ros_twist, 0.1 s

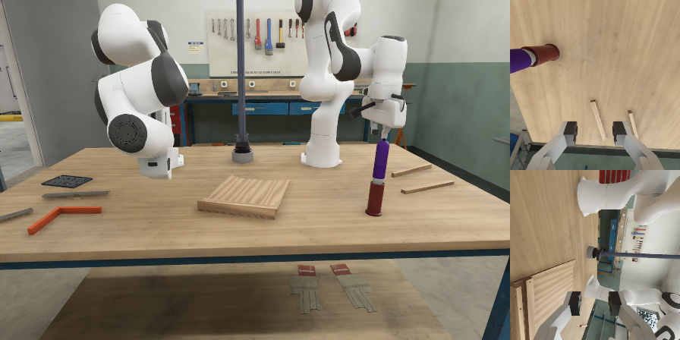R 533 -205 983, -95 0 -30, -30 -1 95, 31. L 415 443 977, 0 -1 -100, -100 -9 0, 40. Camera 1343 5 1186, -94 4 -33, 4 100 0

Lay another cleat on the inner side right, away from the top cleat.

right_twist: {linear: {x: 0.000, y: 0.000, z: 0.000}, angular: {x: 0.00, y: 0.00, z: 0.00}}
right_gripper: {position: 0.031}
left_twist: {linear: {x: -0.016, y: 0.205, z: -0.045}, angular: {x: -0.01, y: -0.08, z: 0.23}}
left_gripper: {position: 0.040}
